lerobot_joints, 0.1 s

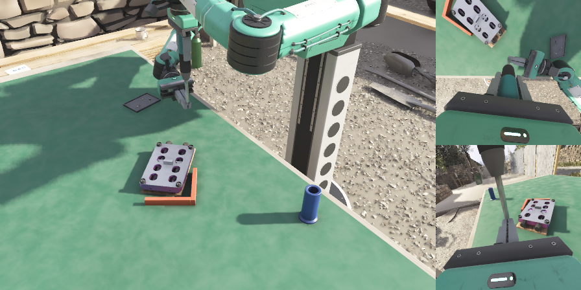R joints 6 48 -40 117 -64 35 -80, 417 -78 866, 17 97 -17, 99 -17 0, 2. L joints 89 9 -83 110 91 -97 -88, 421 -70 1039, -1 0 -100, -16 -99 0, 34. Torso joints 650. Base. Camera 975 886 1527, -46 -66 -59, -82 57 0
{"right_j1.pos": 6.0, "right_j2.pos": 47.5, "right_j3.pos": -39.7, "right_j4.pos": 116.9, "right_j5.pos": -64.2, "right_j6.pos": 34.9, "right_j7.pos": -80.3, "right_grip.pos": 2, "left_j1.pos": 89.0, "left_j2.pos": 9.3, "left_j3.pos": -83.0, "left_j4.pos": 110.5, "left_j5.pos": 91.1, "left_j6.pos": -96.6, "left_j7.pos": -88.4, "left_grip.pos": 31, "t1.pos": 649.9, "forward.pos": 0.0, "left.pos": 0.0, "turn_left.pos": 0.0}

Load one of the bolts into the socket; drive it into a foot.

{"right_j1.pos": 6.0, "right_j2.pos": 47.5, "right_j3.pos": -39.7, "right_j4.pos": 117.0, "right_j5.pos": -64.2, "right_j6.pos": 34.9, "right_j7.pos": -80.3, "right_grip.pos": 0, "left_j1.pos": 89.1, "left_j2.pos": 9.3, "left_j3.pos": -83.0, "left_j4.pos": 110.4, "left_j5.pos": 91.3, "left_j6.pos": -96.7, "left_j7.pos": -88.4, "left_grip.pos": 22, "t1.pos": 650.0, "forward.pos": 0.1, "left.pos": -0.1, "turn_left.pos": 0.0}
